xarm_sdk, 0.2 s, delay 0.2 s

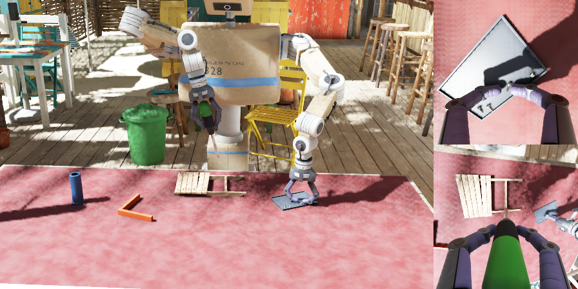R 346 -63 267, 3 24 -97, 0 97 24, 28, tips 0 -22 145, 0 23 146. L 437 274 3, 0 -1 -100, 28 96 0, 12, tips 0 15 130, 0 -14 131. Base. Camera 1936 49 828, -93 -5 -37, -5 100 0
right.set_servo_cartesian([346.3, -62.6, 266.7, 166.1, 1.4, 179.4])
right.set_gripper_position(189)
right.move_thumb(0.0, -22.0, 145.1)
right.move_index(0.0, 22.7, 146.1)
left.set_servo_cartesian([437.2, 274.4, 3.4, -179.8, 0.2, 163.6])
left.set_gripper_position(82)
left.move_thumb(0.0, 14.7, 130.0)
left.move_index(0.0, -14.1, 130.5)
base.move(0.0, 0.0, 0.0)

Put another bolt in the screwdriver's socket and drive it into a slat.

right.set_servo_cartesian([346.3, -62.7, 267.7, 166.1, 1.4, 179.4])
right.set_gripper_position(88)
right.move_thumb(0.0, 4.9, 132.2)
right.move_index(0.0, -16.3, 126.1)
left.set_servo_cartesian([436.4, 274.8, 2.6, -179.8, 0.3, 163.6])
left.set_gripper_position(86)
left.move_thumb(0.0, 15.1, 130.1)
left.move_index(0.0, -14.4, 130.5)
base.move(0.0, 0.2, 0.0)
